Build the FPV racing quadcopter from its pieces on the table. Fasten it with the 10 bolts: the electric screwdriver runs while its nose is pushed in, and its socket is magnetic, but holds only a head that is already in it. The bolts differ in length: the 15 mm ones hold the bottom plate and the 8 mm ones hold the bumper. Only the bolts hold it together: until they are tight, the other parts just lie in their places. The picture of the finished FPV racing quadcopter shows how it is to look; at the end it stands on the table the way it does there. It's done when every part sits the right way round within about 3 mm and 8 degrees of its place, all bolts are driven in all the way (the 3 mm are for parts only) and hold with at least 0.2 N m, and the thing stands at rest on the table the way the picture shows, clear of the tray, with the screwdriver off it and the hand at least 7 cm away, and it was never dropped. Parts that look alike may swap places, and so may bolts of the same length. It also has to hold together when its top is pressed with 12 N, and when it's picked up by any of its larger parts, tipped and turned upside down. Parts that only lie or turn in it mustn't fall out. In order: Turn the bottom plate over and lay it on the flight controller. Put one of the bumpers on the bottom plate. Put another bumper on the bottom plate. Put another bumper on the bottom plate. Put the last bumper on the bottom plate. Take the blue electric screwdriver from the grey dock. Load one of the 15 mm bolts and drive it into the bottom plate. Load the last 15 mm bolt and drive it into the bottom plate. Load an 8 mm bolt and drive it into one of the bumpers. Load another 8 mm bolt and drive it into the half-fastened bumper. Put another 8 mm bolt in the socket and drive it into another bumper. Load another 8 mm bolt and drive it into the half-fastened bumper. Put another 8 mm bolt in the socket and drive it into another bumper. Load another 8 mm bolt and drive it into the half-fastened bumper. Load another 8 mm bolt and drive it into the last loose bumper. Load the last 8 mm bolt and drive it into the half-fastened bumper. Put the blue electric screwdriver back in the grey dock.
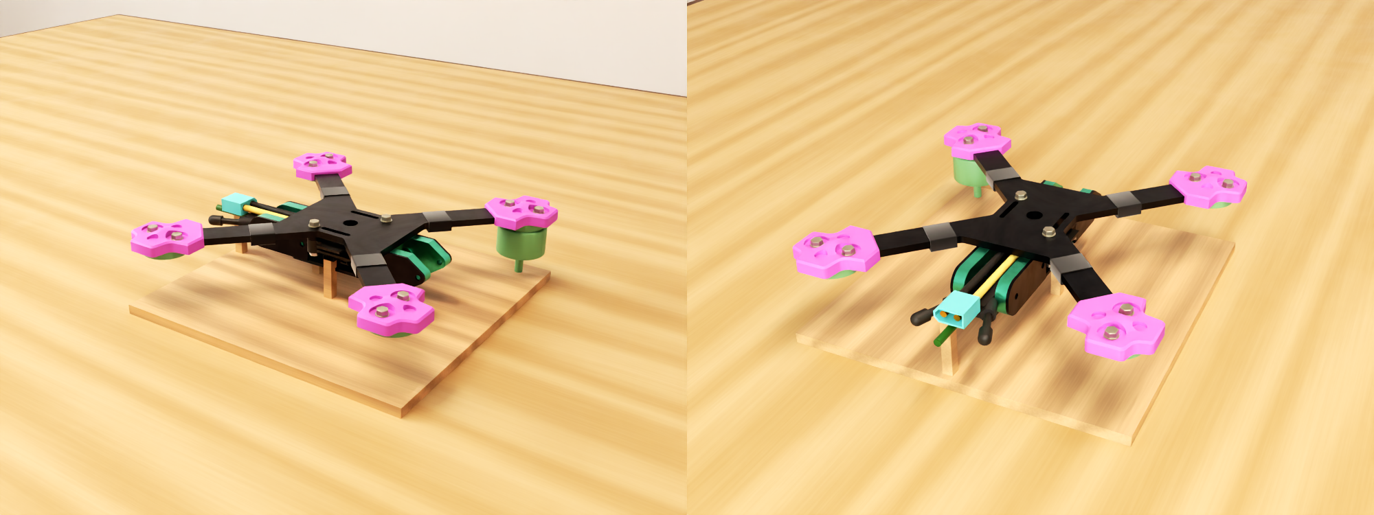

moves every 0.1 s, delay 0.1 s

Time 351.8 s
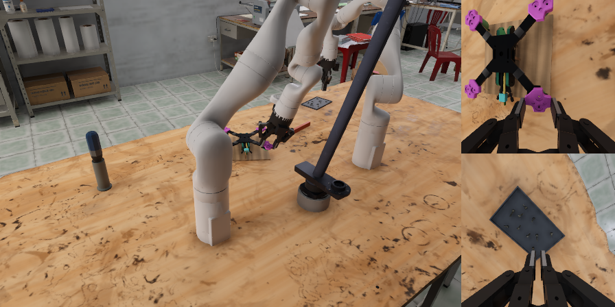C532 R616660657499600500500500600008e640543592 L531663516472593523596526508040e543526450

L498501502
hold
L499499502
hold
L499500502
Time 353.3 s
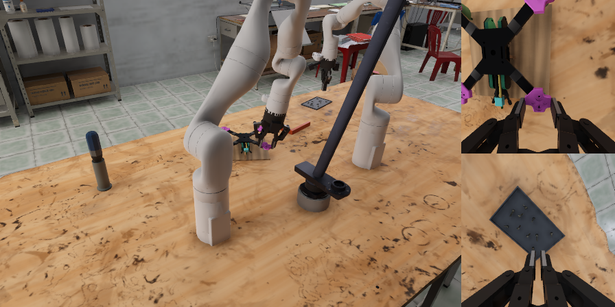C532 R616660657499600500500500600008e640543592 L530664518486598511599514506040e531523462

L499501501495500494500
L499501501496500495500
L499501501496500496500
L499501501497500496500
L500501500497500497500
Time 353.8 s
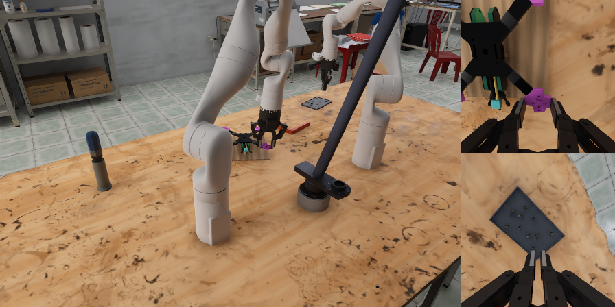C532 R616660657499600500500500600008e640543592 L529664518495600502600505505040e521522469

L500501500498500498500
L500502499
hold
hold
L500501499
hold
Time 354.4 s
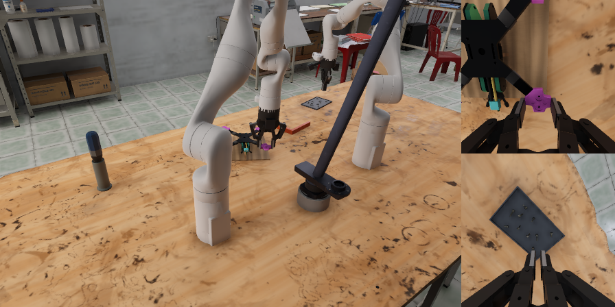C532 R616660657499600500500500600008e640543592 L529665518498600500600502505040e518523472

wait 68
L500501499500500500515
hold
L500501499500500500512
hold
hold
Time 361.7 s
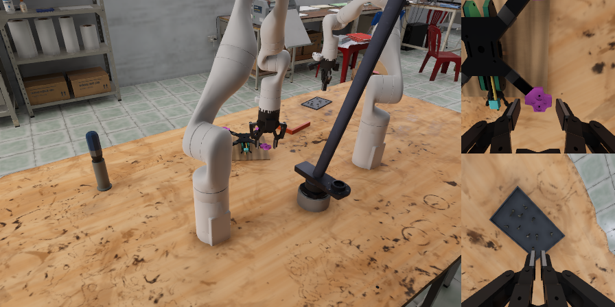C532 R616660657499600500500500600008e640543592 L529665517497600500600503505055e519523471

hold
L501498501
L501496501
L500493501
L497490500
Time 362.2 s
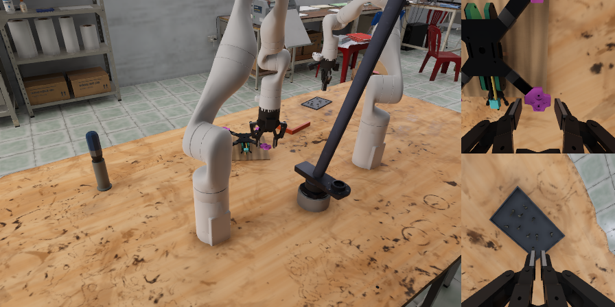C532 R616660657499600500500500600008e640543592 L529664518498600500600502505053e518522471

L494486499500499500500
L487483497500497500500
L481482497500496500500
L474482498499496500500
L469483498499495500500
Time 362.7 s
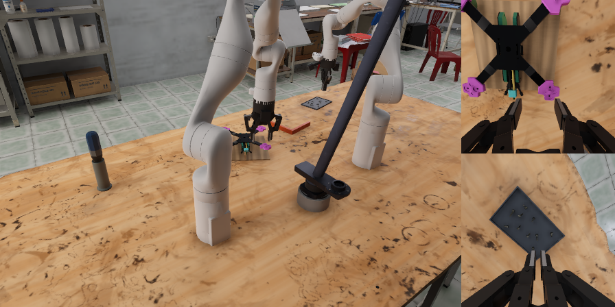C532 R616660657499600500500500600008e640543592 L523656517498600500600502509053e514518466

L461484499500493500500
L457486499500493500500
L454487502500493499500
L454488503500493499500
L452487503500492500500
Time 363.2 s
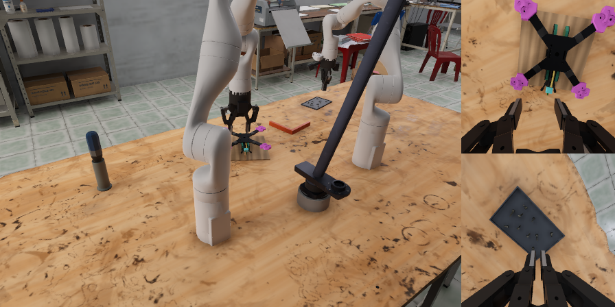C532 R616660657499600500500500600008e640543592 L501648517499600500598501521053e502512461

L451487501500492500500e485496496
L450488500500492500500
L451489498500492500500
L451489498500492501500
L451489496500492500500
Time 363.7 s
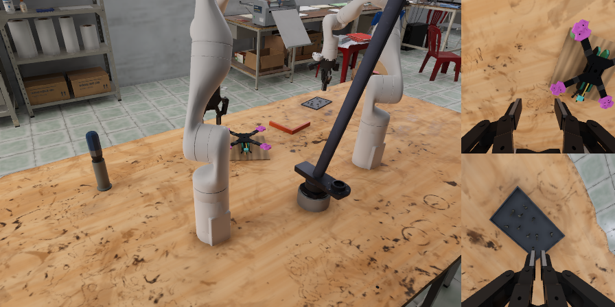C532 R616660657499600500500500600008e640543592 L475642516499600500594501535053e492510459

L450488493500492500500
L449489489500492500500
L452489487500493500500
L453490485499493500504
L453489483500492500500
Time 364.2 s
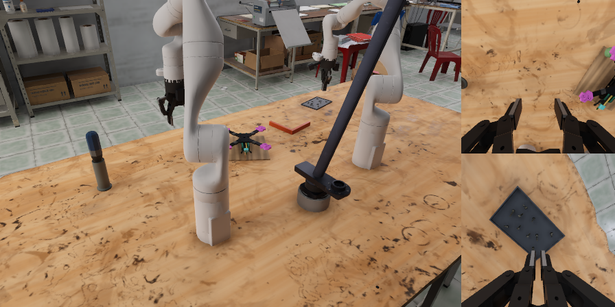C532 R616660657499600500500500600008e640543592 L449635511499600500588500548053e483509457

L452488479500491500500
L454486477500492500500
L457487475500493500500
L459488474500492500500
L460489474500492500500e490500498
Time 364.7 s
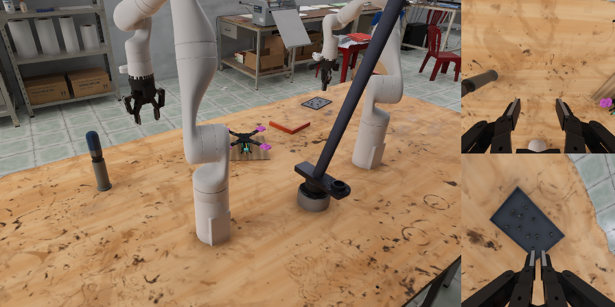C532 R616660657499600500500500600008e640543592 L425629498500600500580500560057e475508453

L462489472499493500503
L463489469499493500500
L464488469500492500500
L464488471500492500496
L466488475500493500500
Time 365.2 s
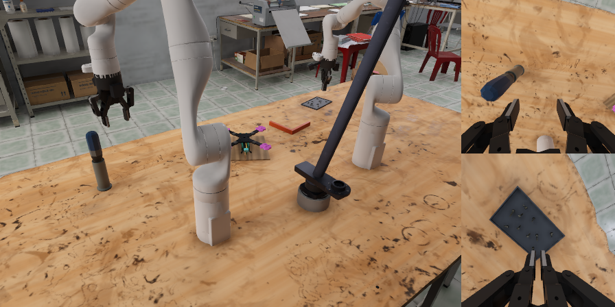C532 R616660657499600500500500600008e640543592 L405622483500600500571500571060e469508451

L470490478499494500500
L476492483500495500500
L482494488500497500500
L487495491500498500500
L493497495
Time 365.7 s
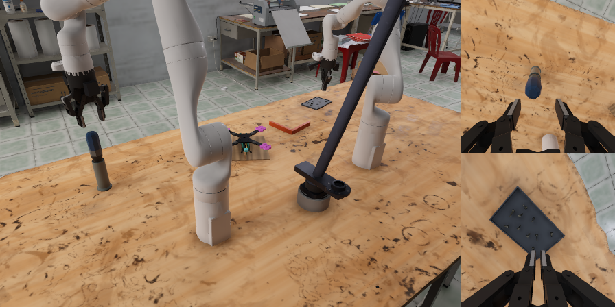C532 R616660657499600500500500600008e640543592 L392618473500600500564500577055e462509451

L497499498
L499500500499499500500
hold
hold
hold
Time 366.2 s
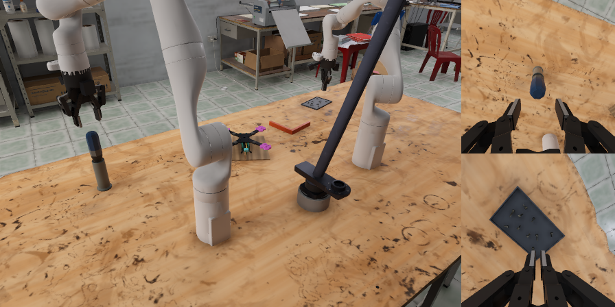C532 R616660657499600500500500600008e640543592 L391617472501600499563500578055e461510452

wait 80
L500502500500502500500
L500505499500504500500
L500511499500506500500
L500516500500508500500
L500523501500508500500
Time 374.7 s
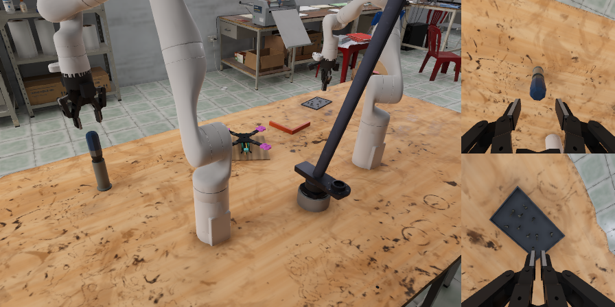C532 R616660657499600500500500600008e640543592 L391619472500600499567500574055e460510452

L499527502501507501500
L500530500500504500500e492506511
L500527500
L500524500
L500518500501500501500
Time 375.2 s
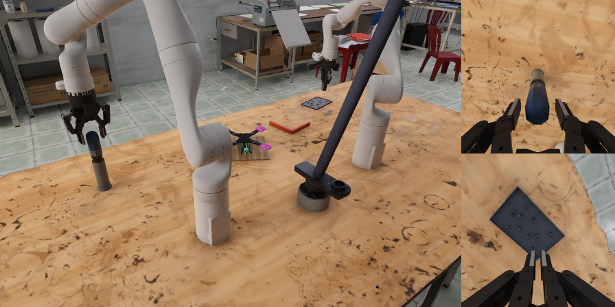C532 R616660657499600500500500600008e640543592 L391633472501600499574500567055e456513457

L500512500
L500507499
hold
hold
hold
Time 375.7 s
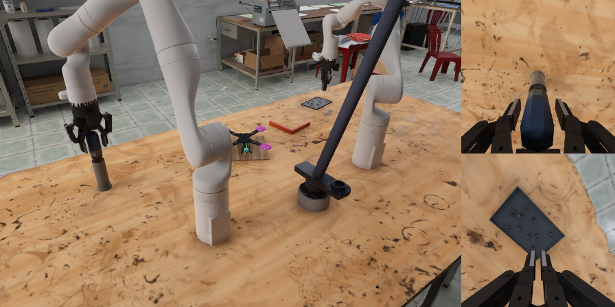C532 R616660657499600500500500600008e640543592 L391640472500600500574500567055e453514458

L500500500500500500460
L500500500500500500460
L500500500500500500460
L500500500500500500460
L501500501500500500490
L501500501500500500490
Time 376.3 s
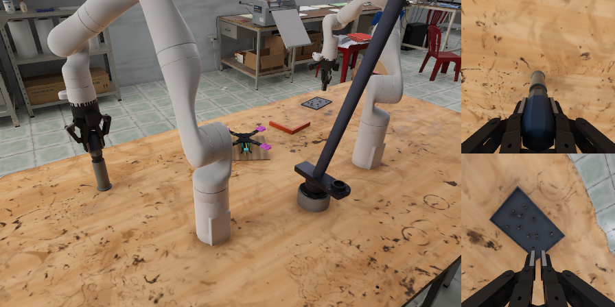C532 R616660657499600500500500600008e640543592 L390639472500600500574500567034e453514458

L501500501500500500490
hold
hold
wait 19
L500498500
L500495500
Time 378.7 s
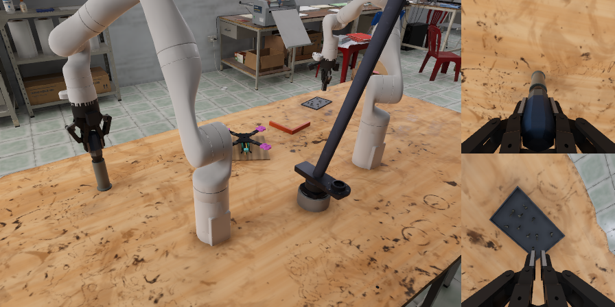C532 R616660657499600500500500600008e640543592 L390639472500600500574501567034e454514458

L500489500
L500483501
L499475500500500500500
L500471499
L500468499
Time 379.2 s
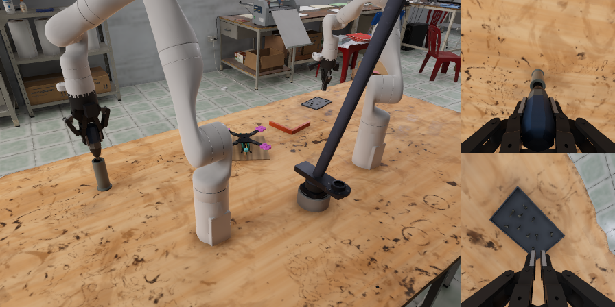C532 R616660657499600500500500600008e640543592 L391631472500600500574500567034e456512456

L500469499
L500467499
L501466499
L503467503
L507472508501500499500
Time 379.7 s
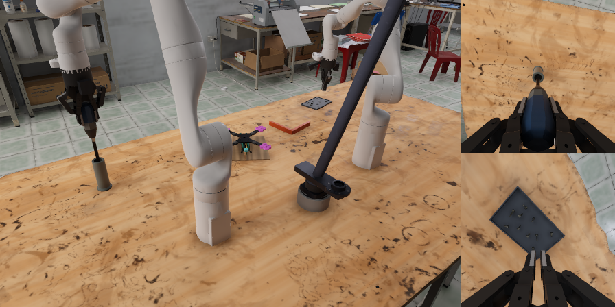C532 R616660657499600500500500600008e640543592 L391614472500600500574500567034e461509449

L513478515501500498500e509498499
L518483521502499498500
L524489527502499497500
L529493532503499497500
L533498537503499497500
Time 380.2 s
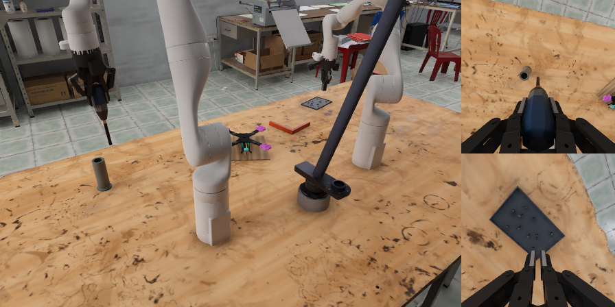C532 R616660657499600500500500600008e640543592 L400605482504600503573495568034e466507447

L534499538504498497500
L535500539504498496500
L536500539504499496500
L537500537503499496500
L537499533503499496500
